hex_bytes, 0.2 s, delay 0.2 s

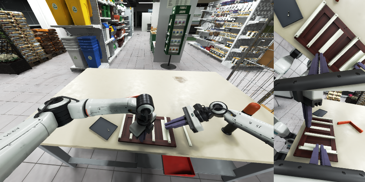R 180 495 299, -75 66 8, 9 -1 100, 7. L 29 501 232, 0 100 0, 70 0 72, 6. Base. Head 4 38. Camera 533, 0 61 79, 100 0 0

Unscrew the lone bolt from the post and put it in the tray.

800800800800800800EEC800800800800800800FFE800800800800800
